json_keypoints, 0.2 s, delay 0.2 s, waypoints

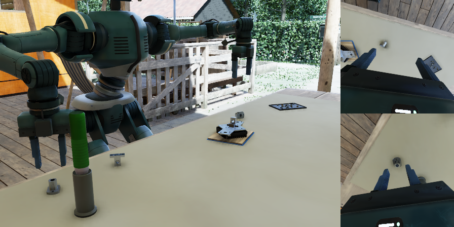R 413 -523 76, 0 0 -100, 57 82 0, 45. L 396 391 183, 0 0 -100, 0 100 0, 110. Base. Camera 1084 -836 379, -65 71 -26, 74 67 -1
{"right": {"points": [413.1, -523.1, 196.2, 394.5, -549.7, 76.2, 431.6, -496.3, 76.2]}, "left": {"points": [396.3, 391.3, 303.3, 395.7, 456.5, 183.4, 396.0, 326.5, 183.2]}, "base": [0.0, 0.0, 0.000]}

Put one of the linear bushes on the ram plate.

{"right": {"points": [415.6, -523.8, 176.9, 397.0, -550.3, 56.9, 434.1, -496.9, 57.0]}, "left": {"points": [396.2, 391.2, 303.3, 395.7, 456.5, 183.5, 396.1, 326.5, 183.2]}, "base": [-0.7, -0.5, 0.000]}
